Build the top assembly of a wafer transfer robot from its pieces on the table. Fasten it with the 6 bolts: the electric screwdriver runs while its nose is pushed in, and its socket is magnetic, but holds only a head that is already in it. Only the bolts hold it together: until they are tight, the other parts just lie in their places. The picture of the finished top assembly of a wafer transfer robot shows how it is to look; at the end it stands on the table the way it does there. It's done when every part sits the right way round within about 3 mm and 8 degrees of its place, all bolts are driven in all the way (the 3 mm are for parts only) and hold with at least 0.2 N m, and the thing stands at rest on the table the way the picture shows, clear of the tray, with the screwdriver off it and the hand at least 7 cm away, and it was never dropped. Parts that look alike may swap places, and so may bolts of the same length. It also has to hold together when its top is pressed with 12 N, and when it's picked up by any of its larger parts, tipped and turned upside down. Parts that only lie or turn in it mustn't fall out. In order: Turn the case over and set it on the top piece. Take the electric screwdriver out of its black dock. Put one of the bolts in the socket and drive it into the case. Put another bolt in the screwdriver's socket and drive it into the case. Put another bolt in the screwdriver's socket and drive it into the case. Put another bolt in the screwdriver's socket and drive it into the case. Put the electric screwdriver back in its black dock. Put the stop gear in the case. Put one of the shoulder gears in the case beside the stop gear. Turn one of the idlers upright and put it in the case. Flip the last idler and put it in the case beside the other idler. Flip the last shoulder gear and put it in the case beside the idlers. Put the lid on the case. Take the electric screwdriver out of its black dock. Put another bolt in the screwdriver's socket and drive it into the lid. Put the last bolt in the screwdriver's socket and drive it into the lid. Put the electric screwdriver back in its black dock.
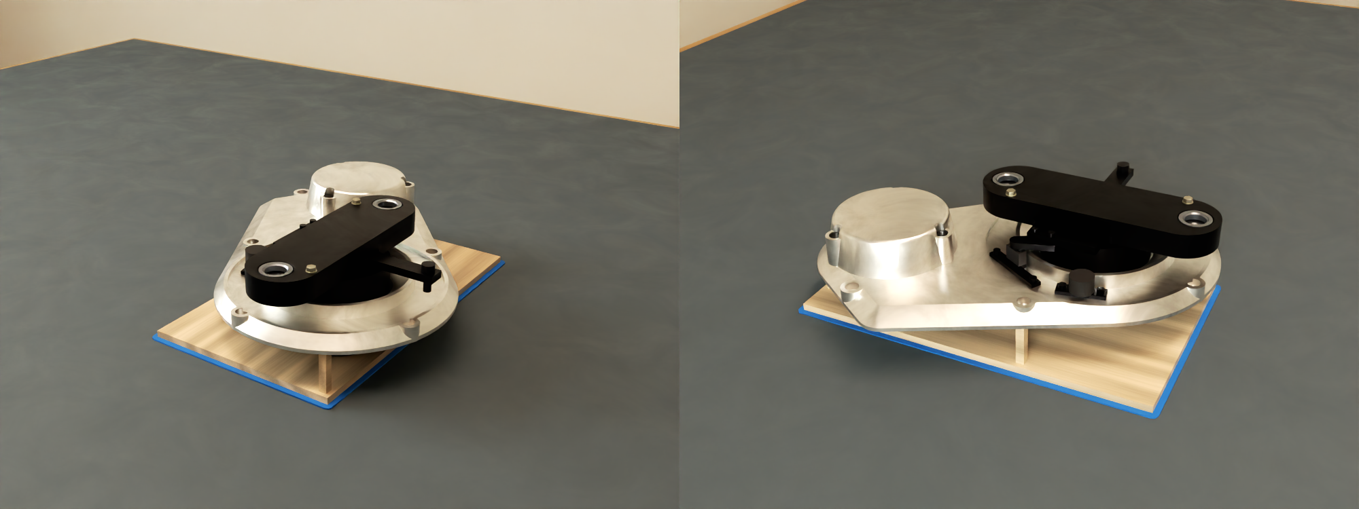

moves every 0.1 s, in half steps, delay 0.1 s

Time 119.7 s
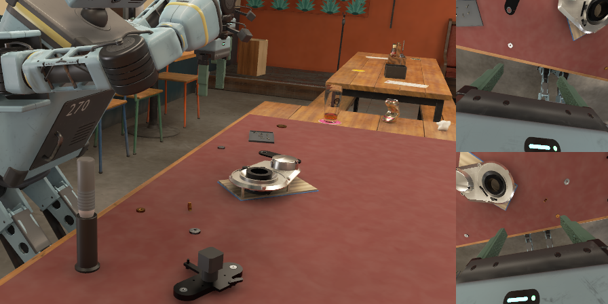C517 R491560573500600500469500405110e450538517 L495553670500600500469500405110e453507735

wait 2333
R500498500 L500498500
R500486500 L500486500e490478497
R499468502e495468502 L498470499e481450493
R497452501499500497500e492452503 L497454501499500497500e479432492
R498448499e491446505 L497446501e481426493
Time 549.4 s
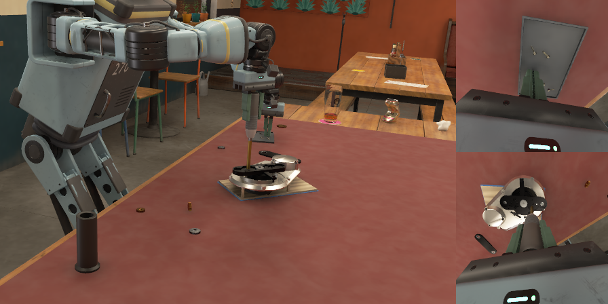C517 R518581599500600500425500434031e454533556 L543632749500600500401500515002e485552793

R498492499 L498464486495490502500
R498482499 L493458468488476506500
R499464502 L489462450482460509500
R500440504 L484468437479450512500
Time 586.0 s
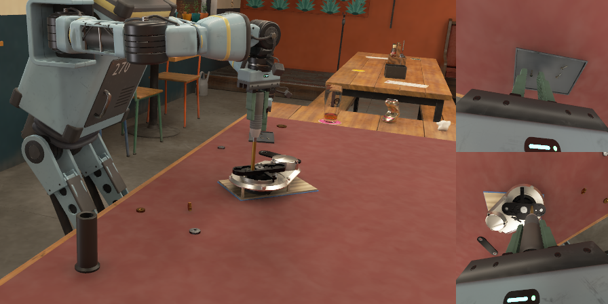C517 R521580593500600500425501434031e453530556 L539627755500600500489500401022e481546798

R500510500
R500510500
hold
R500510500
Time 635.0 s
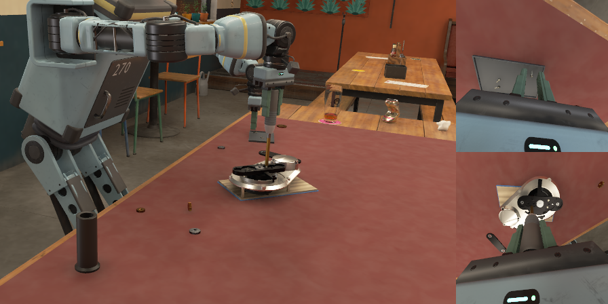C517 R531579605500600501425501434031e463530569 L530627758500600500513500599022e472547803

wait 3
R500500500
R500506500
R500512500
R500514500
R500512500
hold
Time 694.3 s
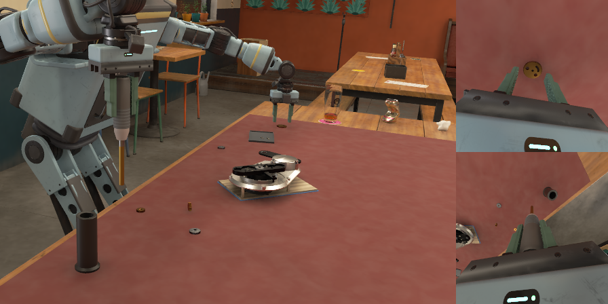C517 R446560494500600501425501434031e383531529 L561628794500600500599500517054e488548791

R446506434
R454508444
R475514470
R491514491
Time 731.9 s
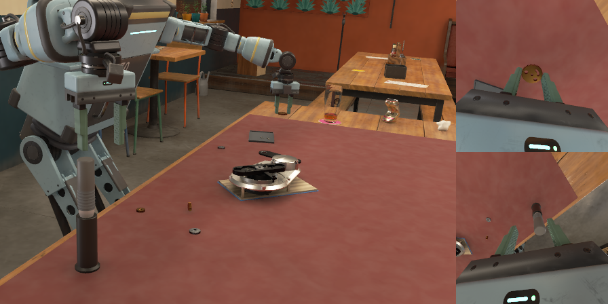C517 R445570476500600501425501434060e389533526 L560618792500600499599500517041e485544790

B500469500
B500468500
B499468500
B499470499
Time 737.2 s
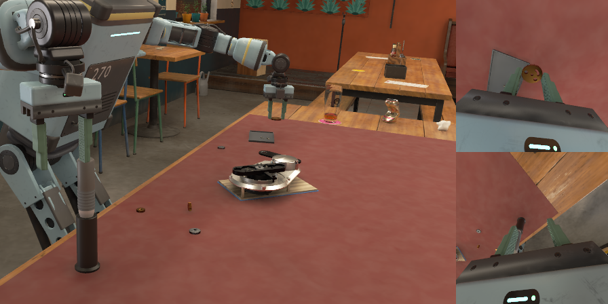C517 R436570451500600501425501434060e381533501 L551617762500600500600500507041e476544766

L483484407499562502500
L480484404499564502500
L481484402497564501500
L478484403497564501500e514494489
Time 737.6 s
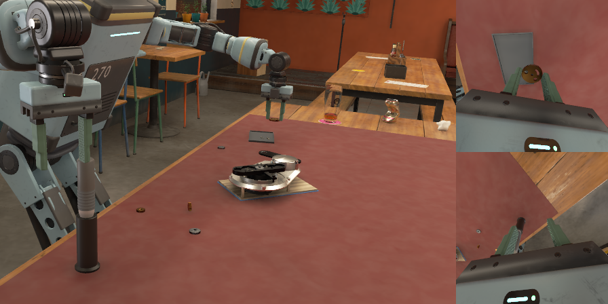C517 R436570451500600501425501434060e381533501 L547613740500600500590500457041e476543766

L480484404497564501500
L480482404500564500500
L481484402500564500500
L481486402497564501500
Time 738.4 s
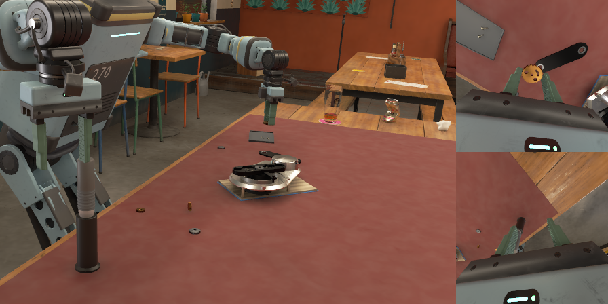C517 R436570451500600501425501434060e381533501 L538607697499600498513499401041e488543753

L480494404499562502500
L481492402498564499500
L480494404498564499500e532498438
L480496404498564499500
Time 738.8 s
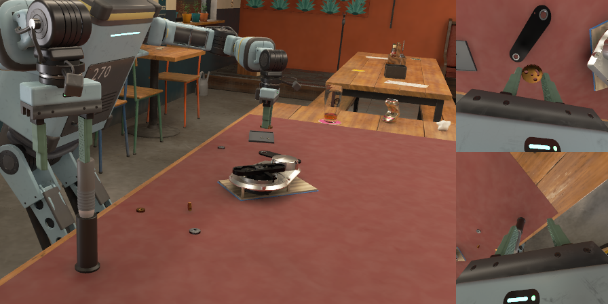C517 R436570451500600501425501434060e381533501 L534605675498600498464498407041e496545740

L480498404498562499500
L481500402498564499500
L482500400496564498500
L482500400496564500500e520498418
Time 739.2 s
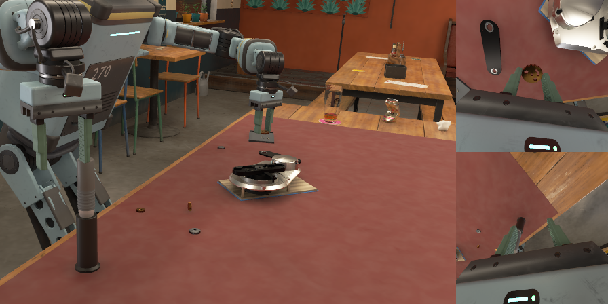C517 R436570451500600501425501434060e381533501 L530605654497600498424497435041e502546723

L481500402497564501500
L481500402498562499500
L480502399496564498500
L479502401496564498500
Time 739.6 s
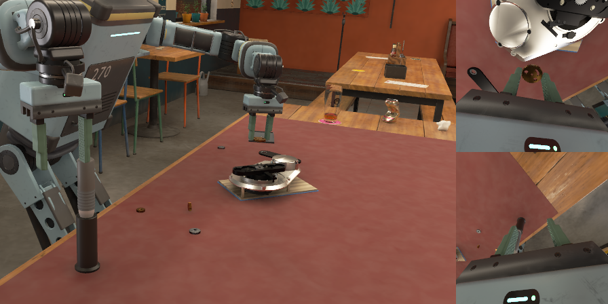C517 R436570451500600501425501434060e381533501 L526605632496600498403496478041e504546703

L481504402496564498500e492496407
L483504403496564498500
L481504402496564498500
L479506405496564498500
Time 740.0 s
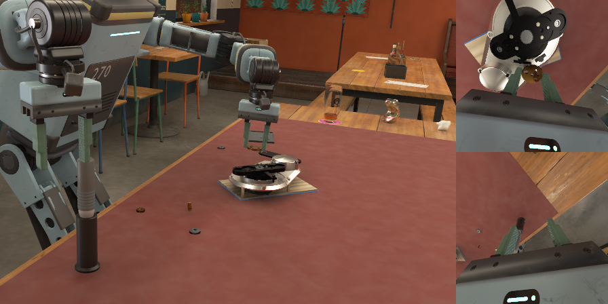C517 R436570451500600501425501434060e381533501 L522606610496600498404496527041e501546682

L485514426496548498500
L491526455496530498500
L496530480498514499500
L499524493
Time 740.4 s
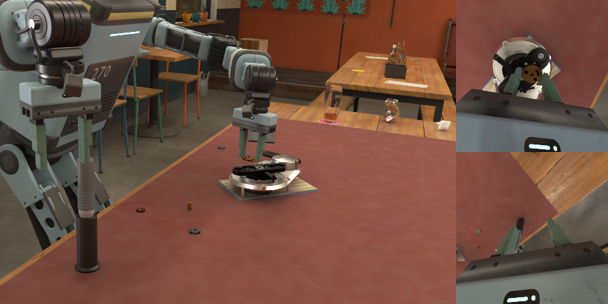C517 R436570451500600501425501434060e381533501 L519610596495600497417498556041e496548670

L499512497
hold
hold
hold
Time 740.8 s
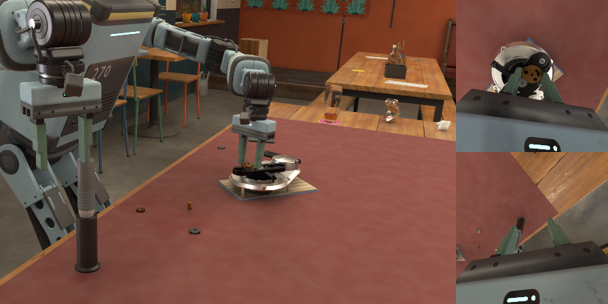C517 R436570451500600501425501434060e381533501 L518613595496600497417498556041e495549669

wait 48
L500502500
L500502500500502500500
L500504500
hold
L500504500
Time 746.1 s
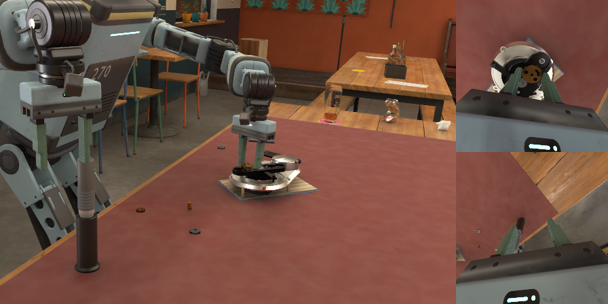C517 R436570451500600501425501434060e381533501 L519613595495600497418498557041e495549669

L502504501
L502506501
L500504500
L500502500501502498500
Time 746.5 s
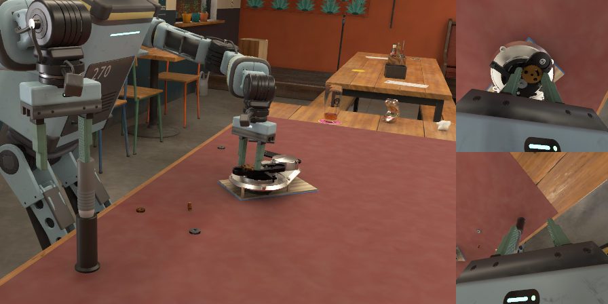C517 R436570451500600501425501434060e381533501 L519614596495600497418498557041e495550669

hold
L502502501502500496500
L502502501503500495500
L502502501503500495500
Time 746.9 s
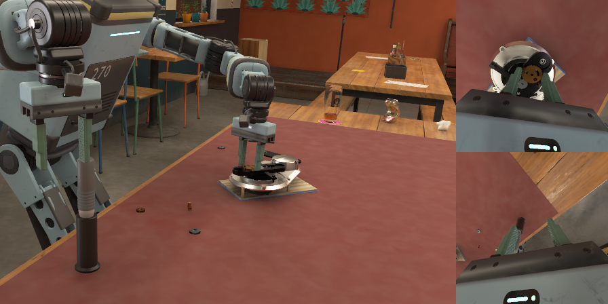C517 R436570451500600501425501434060e381533501 L519615596497600498418499557041e495550669

L502500501503500495500
hold
L502502501
hold
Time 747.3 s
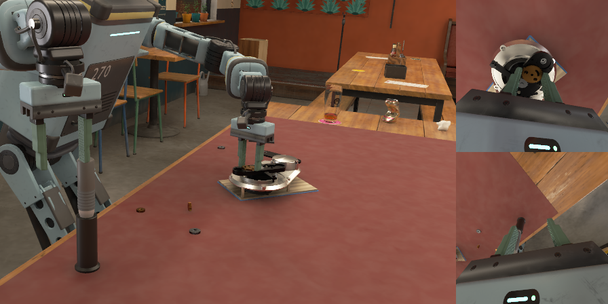C517 R436570451500600501425501434060e381533501 L519615596500600500418501558041e495550669

L502500501
hold
L500500500
hold
L498500499
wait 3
L500500500
hold
L502502501
hold
hold
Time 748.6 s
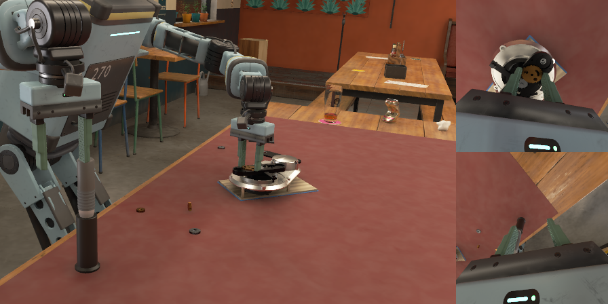C517 R436570451500600501425501434060e381533501 L519615596500600500418500558041e495550669

hold
L500502500
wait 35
L500502500500500500514
L500502500500500500506
hold
hold
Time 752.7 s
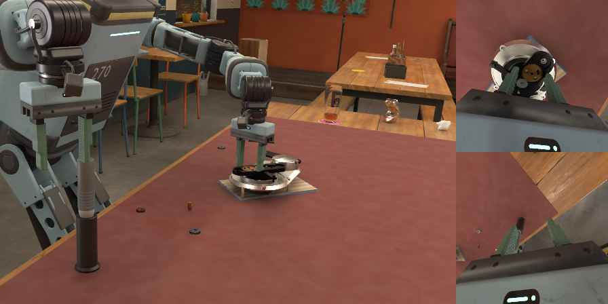C517 R436570451500600501425501434060e381533501 L519615596500600500418500558048e495550669

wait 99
L500490500
L500478504500498500491e509482509
L497466525500492500500
L491464551500486500500
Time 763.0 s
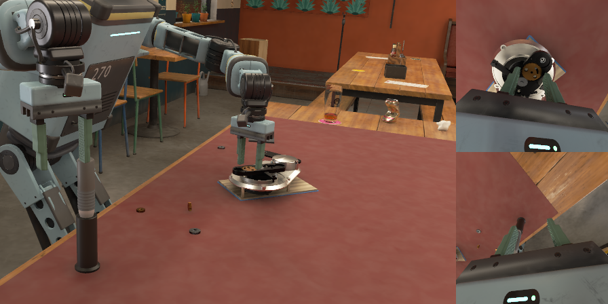C517 R436570451500600501425501434060e381533501 L519612597500600500417500556038e497547672

L487474574500482500500
L484488588500478500500
L482496596499478502500e522496602
L482496598501476503500
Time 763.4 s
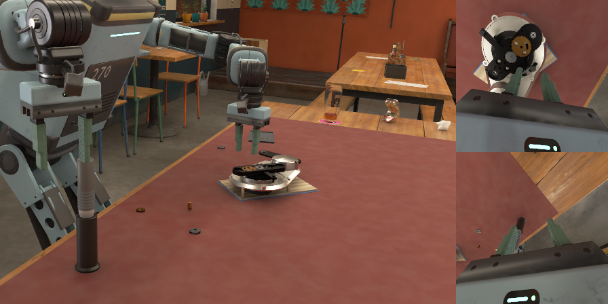C517 R436570451500600501425501434060e381533501 L516607611501600500411501546038e502546687

L482498596502476501500
L482502596502476501500
L482504598499476502500
L482508598499476502500
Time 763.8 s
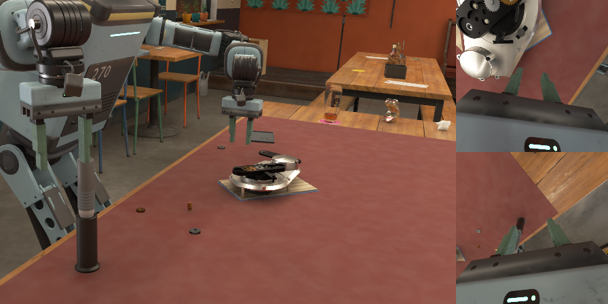C517 R436570451500600501425501434060e381533501 L512607632501600500404501529038e504546709

L482512596502476501500e481498593
L482514596502476501500
L483516594501476503500
L481522593501476503500
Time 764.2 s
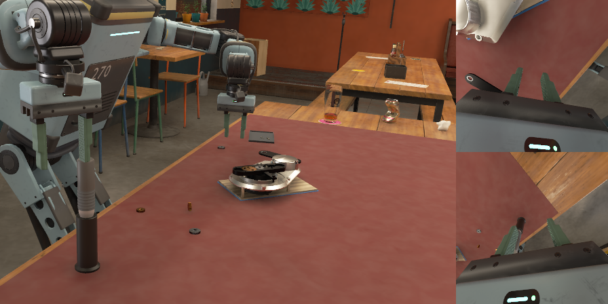C517 R436570451500600501425501434060e381533501 L508609653501600499401501511038e500546730

L482524591500478500500
L481526591500478500500
L481528591502476501500
L482528591502476501500e446490574
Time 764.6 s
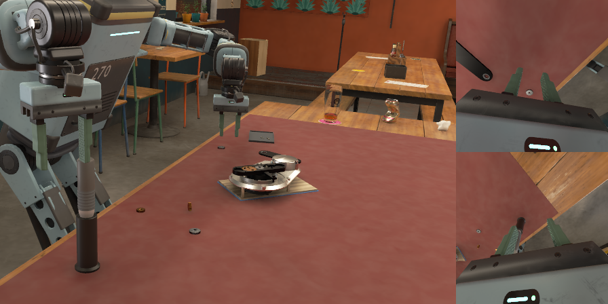C517 R436570451500600501425501434060e381533501 L504614674500600499400500493038e490547749

L481528593500476500500
L483528590500478500500
L487534567500484500500
L495538542500490500500
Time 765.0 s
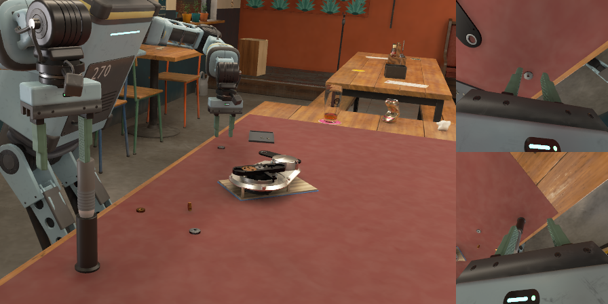C517 R436570451500600501425501434060e381533501 L500621696500600500403500474038e475545767

L498534519
L499526506502498501500
L500514500
hold
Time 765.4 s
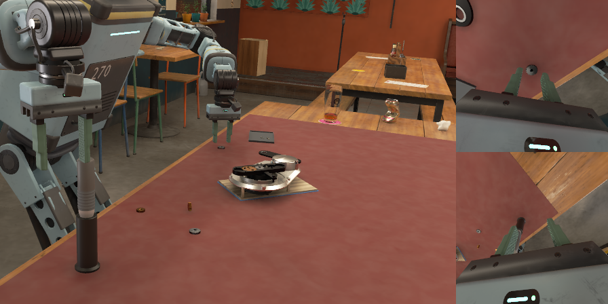C517 R436570451500600501425501434060e381533501 L499628700500600500404500471038e474546768

hold
hold
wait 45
L500504500
L500508500
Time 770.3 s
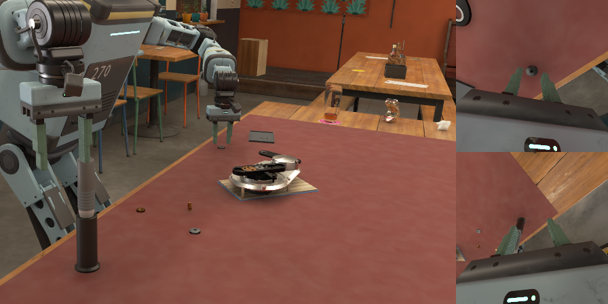C517 R436570451500600501425501434060e381533501 L499628700500600500404500471038e474546768

L500512500
L500514500
L499512502
L499508502
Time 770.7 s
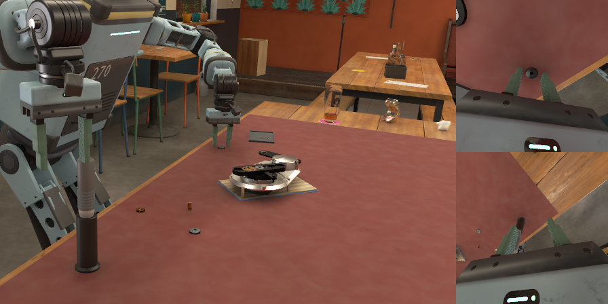C517 R436570451500600501425501434060e381533501 L499631700500600500404500471038e474547767

L500506500
L500504500
hold
hold
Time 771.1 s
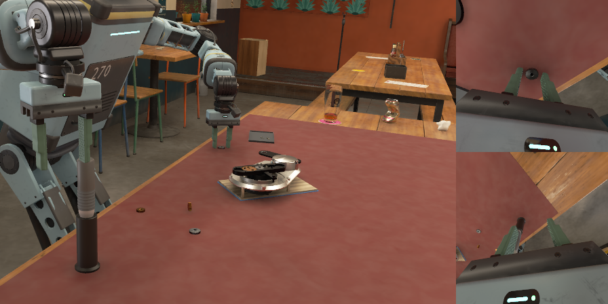C517 R436570451500600501425501434060e381533501 L499632700500600500404500471038e474548767

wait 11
L500500500500500500481
hold
hold
hold
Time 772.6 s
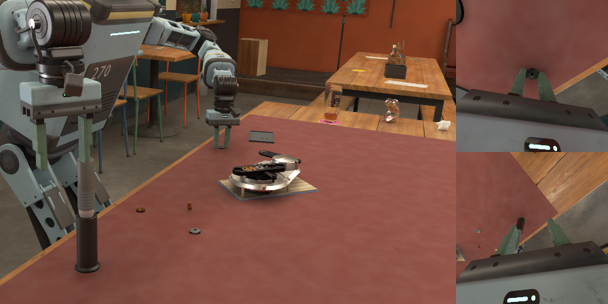C517 R436570451500600501425501434060e381533501 L499632700500600500404500471025e474548767

hold
hold
L500500500500500500490
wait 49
R503502508500494500462 L501494498
R510506525502484501500 L501480498
R518512544502470501500 L502466487500508500500
R529520565503454499500 L504456464499524502500
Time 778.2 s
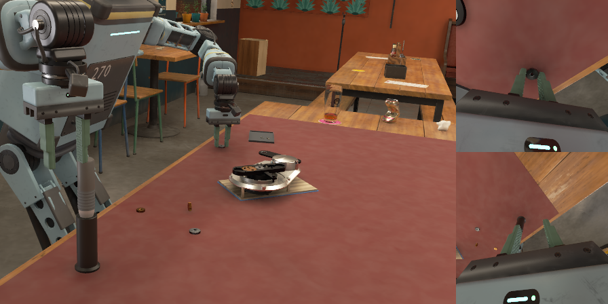C517 R438571455500600501431501427030e379533501 L499629699500600500404500472025e474547767

R535524579504444500500 L507456439499542502500e542494465
R538526583506442501500 L508462419497556501500
R539526585507440499500 L509466409497562501500
R538526587505438498500 L511468403497564501500
